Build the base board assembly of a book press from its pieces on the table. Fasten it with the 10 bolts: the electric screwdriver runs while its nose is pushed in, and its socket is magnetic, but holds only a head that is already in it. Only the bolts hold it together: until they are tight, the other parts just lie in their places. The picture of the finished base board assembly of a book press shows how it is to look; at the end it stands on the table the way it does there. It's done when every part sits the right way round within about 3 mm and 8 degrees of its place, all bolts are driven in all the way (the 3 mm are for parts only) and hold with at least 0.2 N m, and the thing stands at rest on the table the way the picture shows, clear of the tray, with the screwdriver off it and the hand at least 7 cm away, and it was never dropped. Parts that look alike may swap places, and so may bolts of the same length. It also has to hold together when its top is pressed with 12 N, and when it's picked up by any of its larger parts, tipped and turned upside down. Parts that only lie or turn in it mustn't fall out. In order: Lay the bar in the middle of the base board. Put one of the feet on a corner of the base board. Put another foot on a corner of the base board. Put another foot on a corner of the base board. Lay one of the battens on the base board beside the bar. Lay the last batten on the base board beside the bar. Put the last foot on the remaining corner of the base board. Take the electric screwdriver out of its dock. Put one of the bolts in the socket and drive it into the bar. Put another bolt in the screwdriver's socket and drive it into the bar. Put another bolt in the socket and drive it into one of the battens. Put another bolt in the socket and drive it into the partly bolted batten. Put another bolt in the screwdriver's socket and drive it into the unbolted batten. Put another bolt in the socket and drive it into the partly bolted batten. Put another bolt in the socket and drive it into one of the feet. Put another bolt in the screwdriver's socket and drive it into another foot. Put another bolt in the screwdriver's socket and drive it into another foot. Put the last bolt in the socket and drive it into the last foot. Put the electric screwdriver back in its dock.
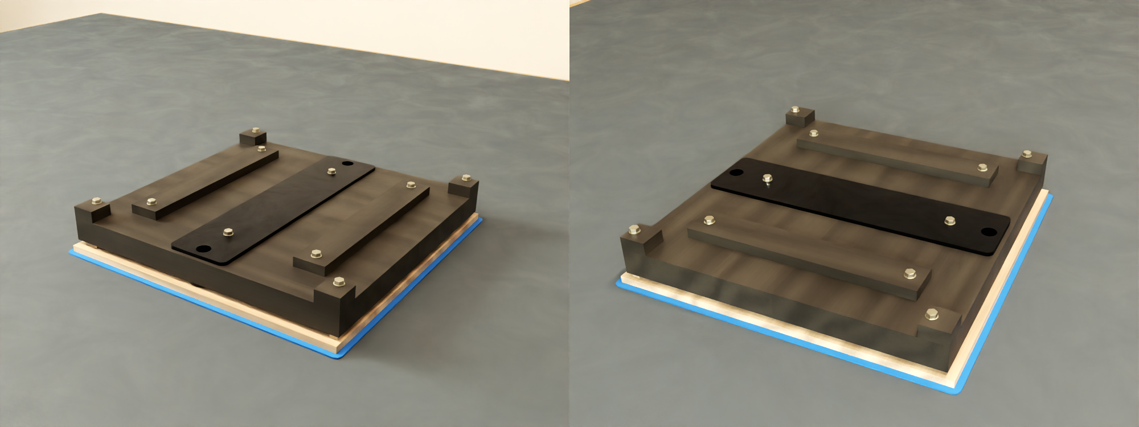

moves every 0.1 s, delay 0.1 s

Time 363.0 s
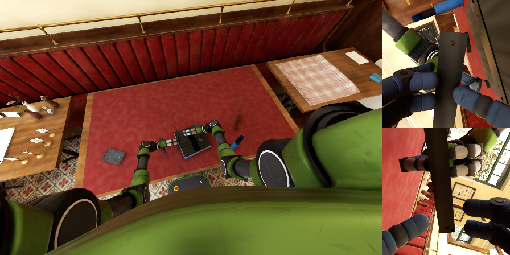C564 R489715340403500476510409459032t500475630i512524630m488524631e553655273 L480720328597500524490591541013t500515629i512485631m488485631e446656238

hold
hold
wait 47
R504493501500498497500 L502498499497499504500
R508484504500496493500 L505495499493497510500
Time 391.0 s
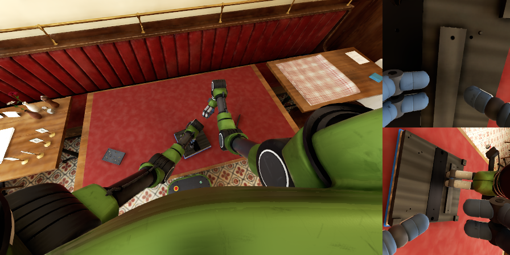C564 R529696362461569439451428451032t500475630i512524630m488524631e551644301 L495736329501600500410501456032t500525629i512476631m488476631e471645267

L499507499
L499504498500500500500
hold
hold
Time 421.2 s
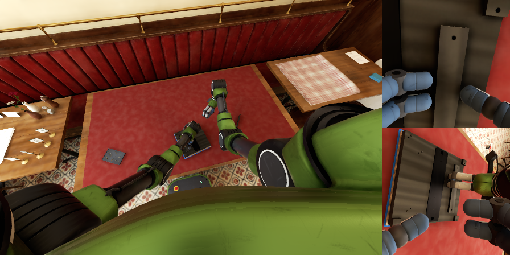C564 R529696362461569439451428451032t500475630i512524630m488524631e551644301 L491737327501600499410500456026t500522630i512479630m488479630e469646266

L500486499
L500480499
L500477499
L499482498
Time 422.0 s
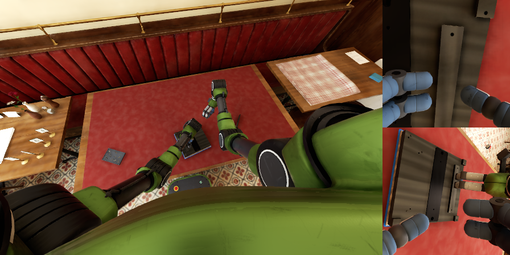C564 R529696362461569439451428451032t500475630i512524630m488524631e551644301 L491730327501600499410500456026t500522630i512479630m488479630e467648263

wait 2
B500499500
B500491500
B500477500
B500462500
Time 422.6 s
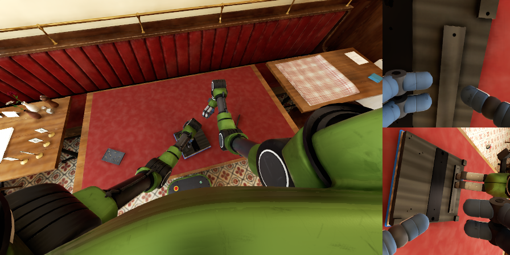C564 R530695363461569439451428450032t500475630i512524630m488524631e553644302 L493730327501600499410501456026t500522630i512479630m488479630e470648263

B500453500
B500449500
B500452500
B500461500
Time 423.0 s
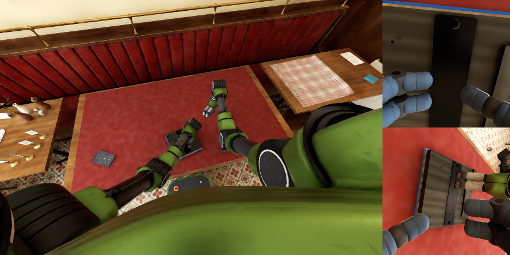C564 R528696362460568439452428451032t500475630i512524630m488524631e549644301 L490730326500600499410500456026t500522630i512479630m488479630e465648262

B500475500
hold
hold
hold
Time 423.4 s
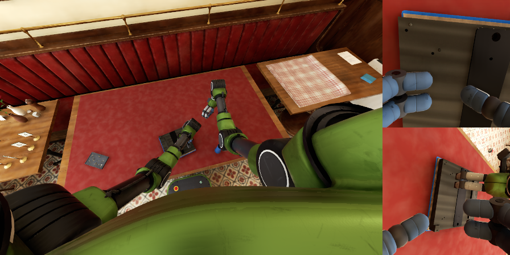C564 R527696362461569439451428451032t500475630i512524630m488524631e549644301 L490730326501600499410500456026t500522630i512479630m488479630e465648262

hold
hold
hold
hold
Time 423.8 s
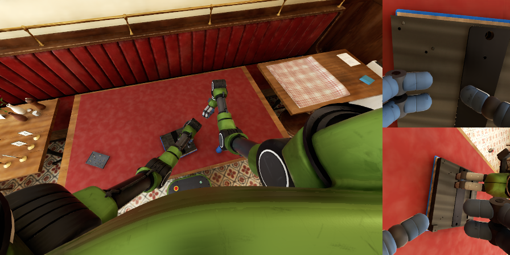C564 R529696362461569439451428451032t500475630i512524630m488524631e551644301 L491730327501600499410500456026t500522630i512479630m488479630e467648263

hold
hold
hold
hold
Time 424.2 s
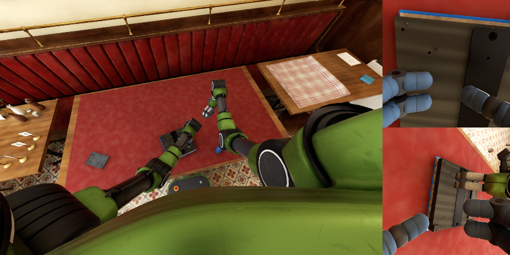C564 R529696362461569439451428451032t500475630i512524630m488524631e551644301 L491730327501600499410500456026t500522630i512479630m488479630e467648263

hold
hold
hold
hold
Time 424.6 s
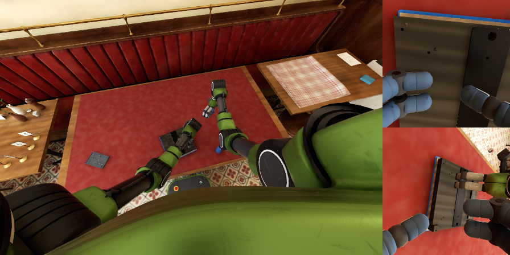C564 R529696362461569439451428451032t500475630i512524630m488524631e550644301 L491730327501600499410500456026t500522630i512479630m488479630e467648263

hold
hold
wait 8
R500500499500501500500t500503500i500497500m500496500
R504503499499507497500t500505500i500495500m500495500
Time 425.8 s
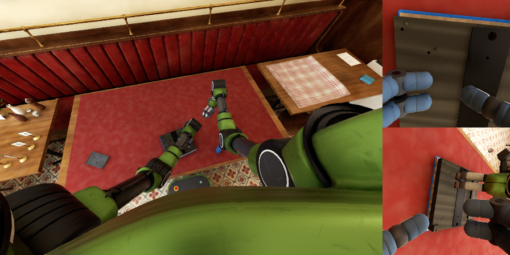C564 R529696362461569439451428451032t500475630i512524630m488524631e551644301 L491730327501600499410500456026t500522630i512479630m488479630e467648263

R509507500497516494500
R516512501495526489500t500502499i500499500m500498499
R521516502494535486500t500505497i500496499m500496498
R525519503493540483500t500501500i500499500m500499500
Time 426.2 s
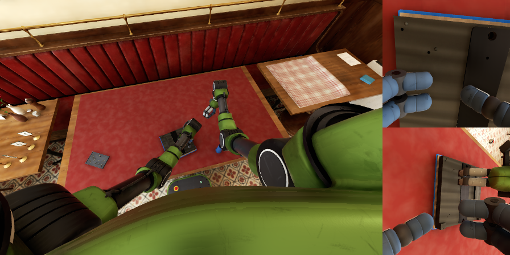C564 R532698363455570444439430462023t500480629i512520630m488519630e552645301 L491730327501600499410500456026t500522630i512479630m488479630e467648263

R526521503493542482500t500500501
R526521504492543482500
R526521504492543482500
R526521504492544482500
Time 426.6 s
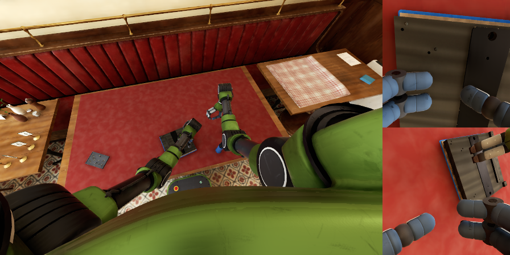C564 R538704365447574458420440495021t500481629i512518630m488518631e554645300 L491730327501600499410500456026t500522630i512479630m488479630e467648263

R526521504493544482500
R526521503495544482500
R525521503497544483500
R525521503499544483500
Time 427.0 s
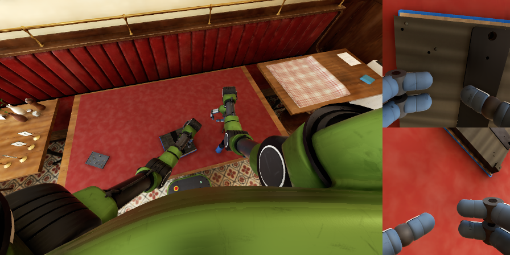C564 R548712367448583481419459543021t500480629i512518630m488518631e558646299 L491730327501600499410500456026t500522630i512479630m488479630e467648263

R525521503500545484500
R525521503499545484500
R525520504498546485500
R524520504495545486500
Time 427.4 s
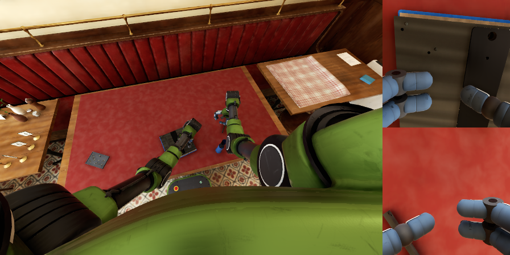C564 R555718369457590500438470573021t500480629i512518630m488518631e559647297 L491730327501600499410500456026t500522630i512479630m488479630e467648263

R524520504492545486500
R524520505489544486500
R523520506486543486500
R523520506485543485500
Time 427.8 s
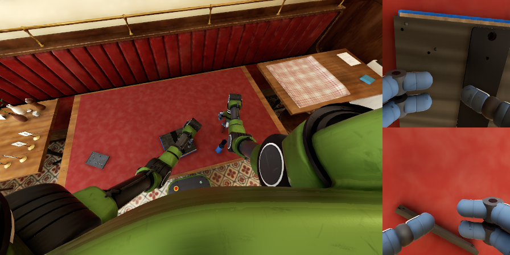C564 R562725371474596511476483596021t500480629i512518630m488518631e561646299 L491730327501600499410500456026t500522630i512479630m488479630e467648263

R523519506485542485500
R521516504488537487500
R516513503492530489500
R510507500495519492500
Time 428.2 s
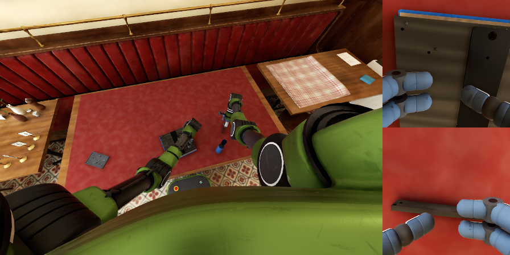C564 R570732373493600503519498598021t500480629i512518630m488518631e564637312 L491730327501600499410500456026t500522630i512479630m488479630e467648262

R505503499498511495500
hold
hold
hold
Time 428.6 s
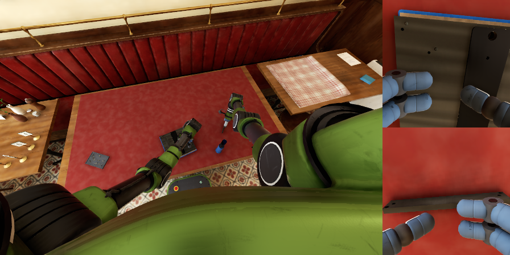C564 R573734374500600500535500594021t500480629i512518630m488518631e566632318 L491730327501600499410500456026t500522630i512479630m488479630e467648262

hold
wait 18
R499498498500498500500
R499498498500492500500
R499498498501485500500
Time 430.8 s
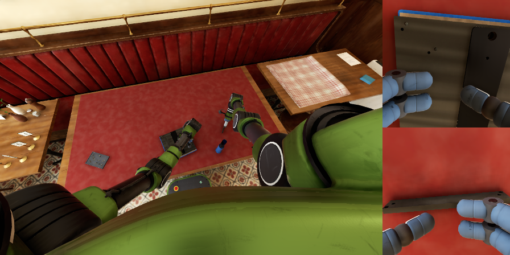C564 R573734374500600500534500594021t500480629i512518630m488518631e566632318 L491730327501600499410500456026t500522630i512479630m488479630e467648262

R499498498501479500500
R499499498501475500500
R499500498500474500500
R499501498500473500500
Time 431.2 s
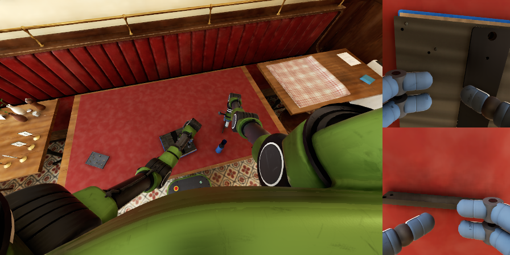C564 R573734374500600501514499599021t500480629i512518630m488518631e565632318 L491730327501600499410500456026t500522630i512479630m488479630e467648262

R500501498500473500500
R499500498500473500500
R499500498500473499500
R499500498500473499500
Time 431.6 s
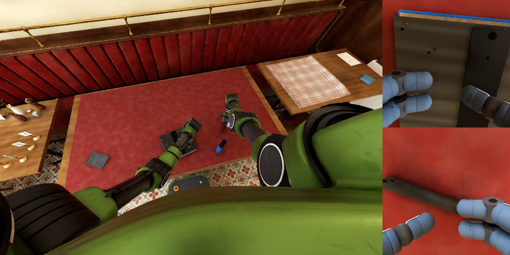C564 R573735374499600501485499599021t500480629i512518630m488518631e563632318 L491730327501600499410500456026t500522630i512479630m488479630e467648262

R500501497500473499500
R500501498500474500500
R500501498500474500500
R500501498500474500500
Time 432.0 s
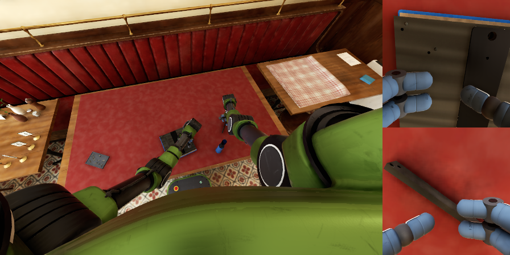C564 R573735374499600500455499589021t500480629i512518630m488518631e560635315 L491730327501600499410500456026t500522630i512479630m488479630e467648262

R499501498500473499500
R499500499501473499500
R499501498501473500500
R500501498500474500500
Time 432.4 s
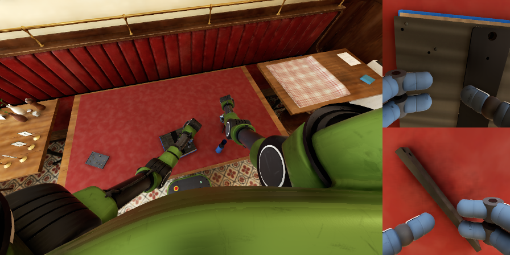C564 R573736374499600500434500575021t500480629i512518630m488518631e558638311 L491730327501600499410500456026t500522630i512479630m488479630e467648262

R500502498500474500500
R500502499500474499500
R499503499501474499500
R499505499501476500500
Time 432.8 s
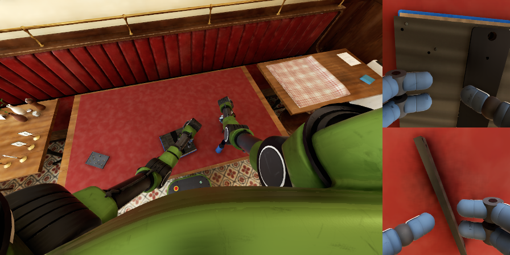C564 R573737374499600500416500554021t500480629i512518630m488518631e557641306 L491730327501600499410500456026t500522630i512479630m488479630e467648263

R500509498501481500500
R500513498500487500500
R500515499
R499514499t500505500i500496500m500495500
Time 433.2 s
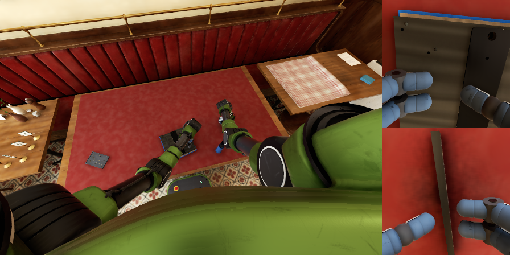C564 R573741374499600500406499535021t500480629i512518630m488518631e556643304 L491730327501600499410500456026t500522630i512479630m488479630e467648263

R499510499t500502499i500499500m500498499
Rt500504498i500497499m500497499
Rt500504498i500497499m500497499
Rm500497499
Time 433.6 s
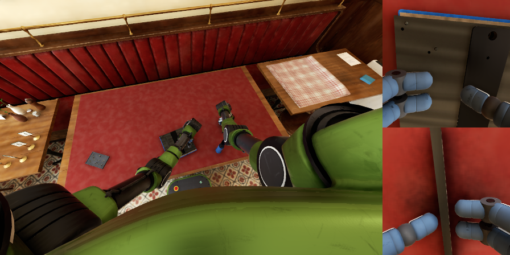C564 R573744373499600500406500535014t500485628i512516630m488515630e556642306 L491730327501600499410500456026t500522630i512479630m488479630e467648262

hold
Rt500502500i500498500m500498500
Ri500498500m500498500
Rt500498502i500500501m500501501
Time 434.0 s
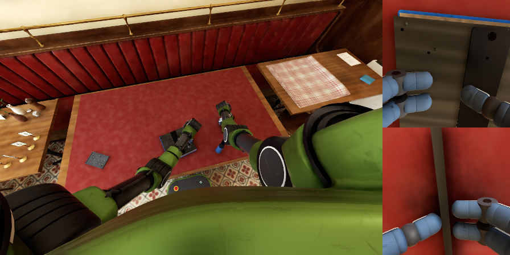C564 R573744373499600500406499535008t500488628i512513629m488512629e556642306 L491730327501600499410500456026t500522630i512479630m488479630e467648263

R498498499
R496498500i500501501
R495498500
R494499501
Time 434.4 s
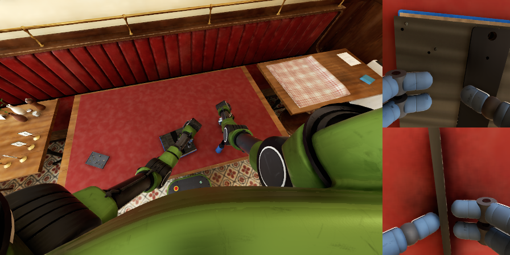C564 R573743374499600500406499535011t500485629i512513630m488513630e556642306 L491730327501600499410500456026t500522630i512479630m488479630e467648263

R494499501
R495500501
hold
hold
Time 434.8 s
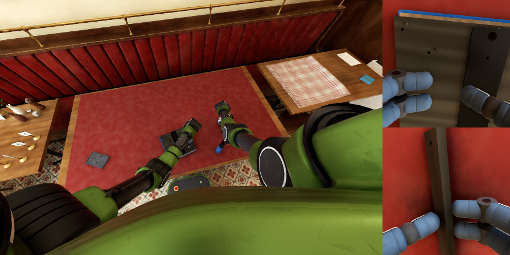C564 R571744374499600500406500535012t500485629i512513630m488514630e555641307 L491730327501600499410500456026t500522630i512479630m488479630e467648263

R499498499
Rt500494500i500506500m500506500
Rt500487500i500513500m500513500
hold
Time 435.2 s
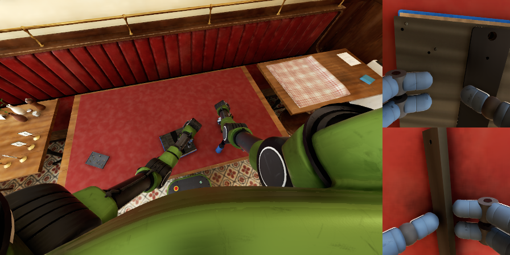C564 R571744374499600500406499535021t500480629i512518630m488518630e555641308 L491730327501600499410500456026t500522630i512479630m488479630e467648263

hold
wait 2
R499499499
R498499499
R497498499
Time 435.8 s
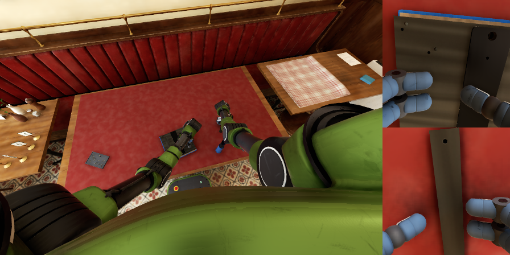C564 R571744374499600500406500535037t500472629i512526630m488526630e555640308 L491730327501600499410500456026t500522630i512479630m488479630e467648263

R496491498t500503499i500498500m500498500
R495483494t500505498i500497499m500497499
R492477486i500497499
R489475477t500504499i500497499m500497499
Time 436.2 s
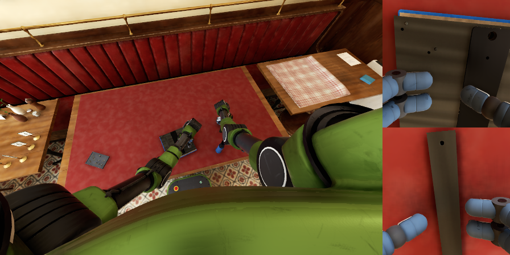C564 R570742374499600500406500535034t500475629i512525630m488525630e554642306 L491730327501600499410500456026t500522630i512479630m488479630e467648262

R487476474t500499502i500500501m500500501
R488480476t500498502
R491487484
R495493491
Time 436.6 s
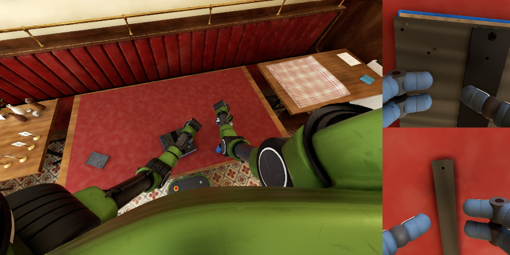C564 R567734367500600500406500535031t500476629i512524630m488524630e553649291 L491730327501600499410500456026t500522630i512479630m488479630e467648263

hold
hold
hold
hold
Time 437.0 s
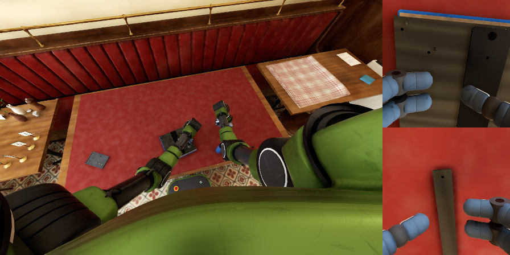C564 R566733366499600500406500535032t500475630i512524631m488524630e553650290 L491730327501600499410500456026t500522630i512479630m488479630e467648263

hold
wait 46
L499499499
L493494500503498499500
L484487501506496498500
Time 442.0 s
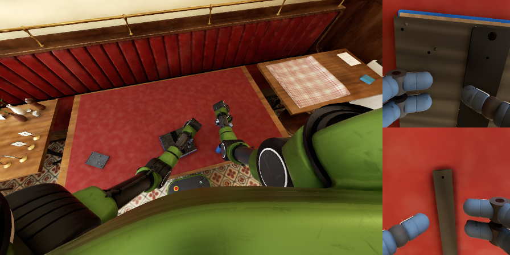C564 R566733366499600500406500535032t500475630i512524631m488524630e553650290 L491730327501600499410500456026t500522630i512479630m488479630e467648263

L468486504506491497500
L452490507505487498500
L440496510502483499500
L434501512500482500500
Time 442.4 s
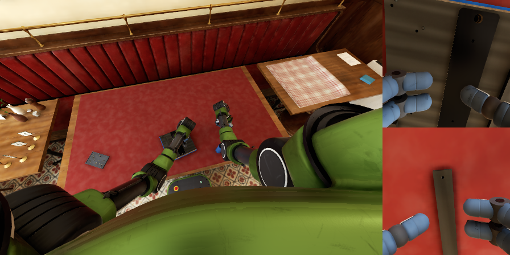C564 R566733366499600500406499535032t500475630i512524631m488524630e553650290 L479726329503600505416505446026t500522630i512479630m488479630e460651258

L432504513497481501500
L431506513496481501500
L431506513496481501500
L432506513497482501500
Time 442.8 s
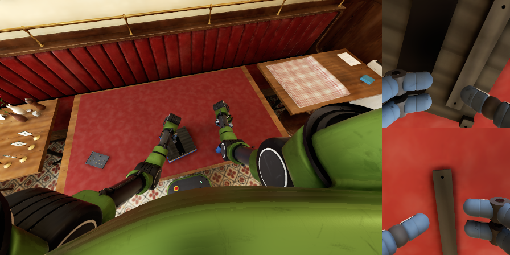C564 R566733366499600500406499535032t500475630i512524631m488524630e554650290 L458728333502600502429503430026t500522630i512479630m488479630e454650261

L439505511498484501500
L450504508499487501500
L467503504500491501500
L482501502
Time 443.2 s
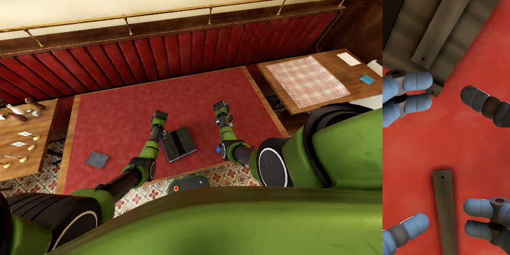C564 R566733366499600500406500535032t500475630i512524631m488524630e554650290 L442730336502600500440501420026t500522630i512479630m488479630e449648267

hold
hold
hold
hold
hold
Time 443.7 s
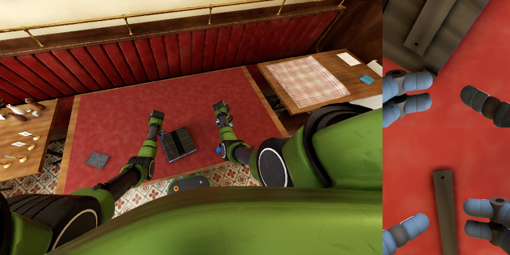C564 R566733366499600500406500535032t500475630i512524631m488524630e554650290 L440730336501600501442501419026t500522630i512479630m488479630e449648267

R500502500
R502509504501500499500
R504517509
R505522512
R505523512
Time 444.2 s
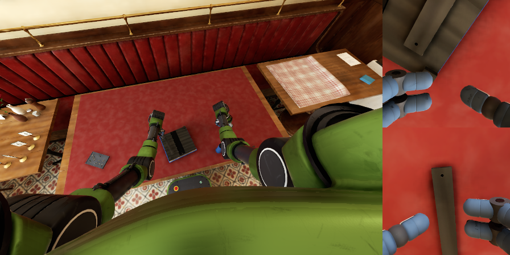C564 R567738368500600500406500535032t500475630i512524631m488524631e554648294 L440730336501600501442501419026t500522630i512479630m488479630e449648267

R503520508
R502516504
R500512501
R500508499
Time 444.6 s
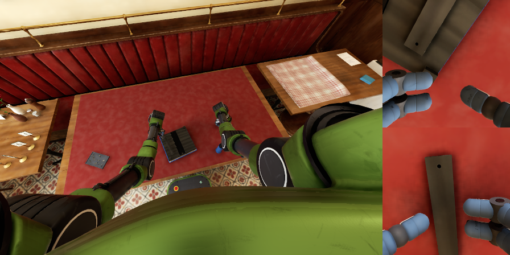C564 R568743370500600500406500535032t500475630i512524631m488524631e554645300 L440730336501600501442501419026t500522630i512479630m488479630e449648267

R500505499
hold
hold
Rt500505500i500495500m500495500
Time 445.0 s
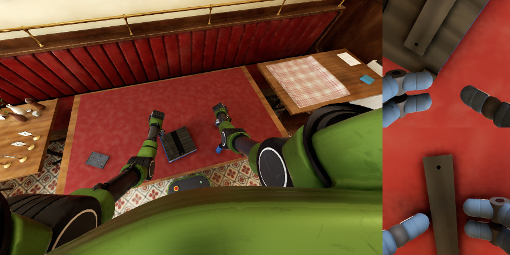C564 R568745370500600500406500535032t500475630i512524631m488524631e554644302 L440730336501600501442501419026t500522630i512479630m488479630e449648267

hold
Rt500505500i500495500m500495500
Rt500505500i500495500m500495500
Rt500505500i500495500m500495500
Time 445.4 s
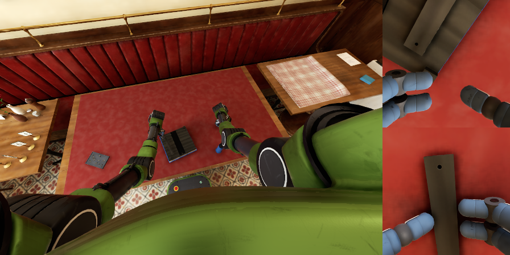C564 R568745370500600500406500535022t500480630i512519631m488519630e554644302 L440730336501600501442501419026t500522630i512479630m488479630e449648267

Rt500505500i500495500m500495500
Rt500501499i500499499m500499499
Rt500503497i500498498m500498498
hold
Rt500504498i500497499m500497499
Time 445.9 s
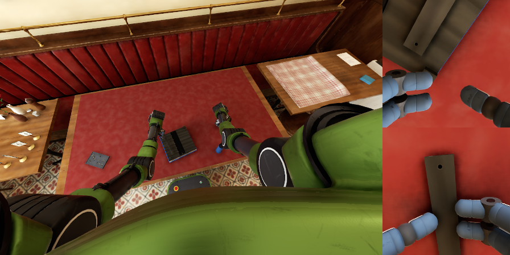C564 R568745371500600500406500535015t500485627i512516630m488516630e554644302 L440730336501600501442501419026t500522630i512479630m488479630e449648267

hold
R500499498t500502500
Rt500502500i500497499
R500499498t500503499i500496499m500497499
R500498499m500496499
R500495499t500504498
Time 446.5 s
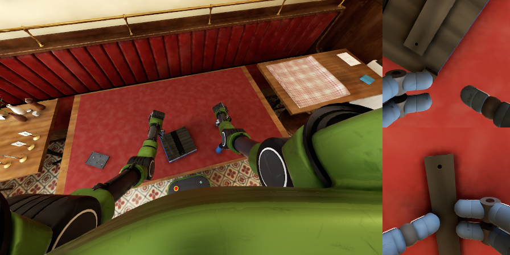C564 R568745370500600500406500535014t500485628i512516631m488516630e554644302 L440730336501600501442501419026t500522630i512479630m488479630e449648267

R500491499t500505498i500495498m500495498
R500484499
R499481499t500506497i500494497
R499484499t500507496m500494497
